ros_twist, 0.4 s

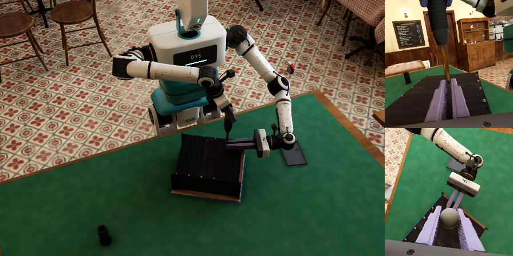R 451 31 1093, 0 42 -91, 100 1 0, 33. L 454 32 923, -33 -94 -4, -94 34 0, 10. Base. Camera 1446 -502 2160, -66 24 -71, 36 93 -2

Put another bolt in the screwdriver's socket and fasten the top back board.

right_twist: {linear: {x: -0.002, y: 0.001, z: 0.029}, angular: {x: 0.00, y: 0.00, z: 0.00}}
right_gripper: {position: 0.001}
left_twist: {linear: {x: 0.018, y: 0.063, z: 0.003}, angular: {x: 0.10, y: 0.13, z: 0.02}}
left_gripper: {position: 0.010}
cmd_vel: {linear: {x: 0.000, y: 0.000}, angular: {z: 0.000}}
